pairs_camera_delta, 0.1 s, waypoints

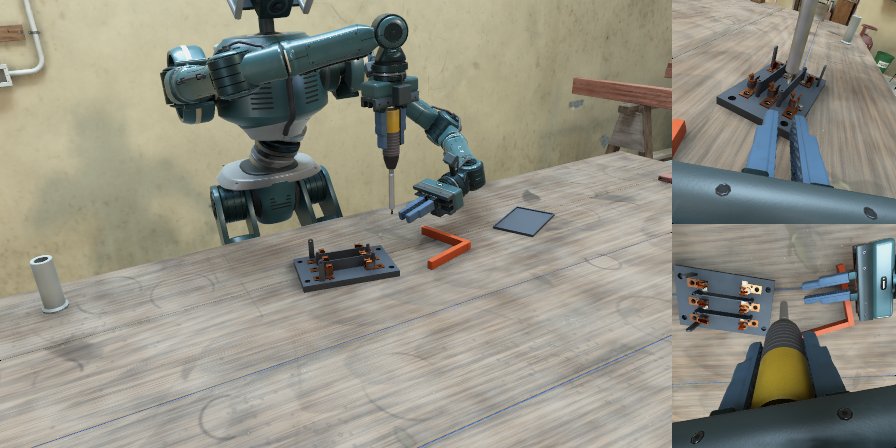R 111 -170 1067, 6 91 40, 81 -28 51, 35. L 159 -19 1165, -78 47 -41, -58 -29 76, 13. Base. Camera 529, -6 -92 -40

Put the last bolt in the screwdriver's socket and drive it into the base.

R: position x=-35 y=+11 z=-22 rotation rx=-0.1 ry=+0.3 rz=+0.4 grip=-14 | L: position x=+12 y=-9 z=+6 | base forward=-1 left=+0 turn_left=+0.0
